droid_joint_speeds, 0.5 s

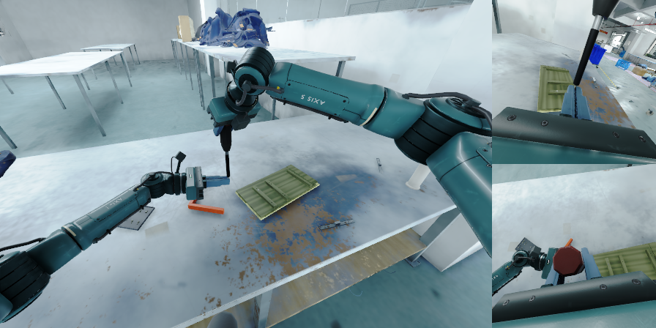R joints 99 21 -81 87 -107 70 40, 592 4 1065, 57 31 -76, 48 -88 -1, 30. L joints 54 28 -61 68 -41 48 -84, 578 9 895, 16 -98 -14, -98 -17 5, 2. Torso joints 334. Base. Camera 117 -9 1279, 82 -8 -57, -10 -99 0

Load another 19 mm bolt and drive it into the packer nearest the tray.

[0.00, 0.00, 0.00, 0.01, 0.00, 0.00, 0.01, 1.00, 0.03, 0.01, 0.00, 0.03, -0.01, -0.01, 0.04, 0.97, 0.000, 0.000, 0.000, 0.000]
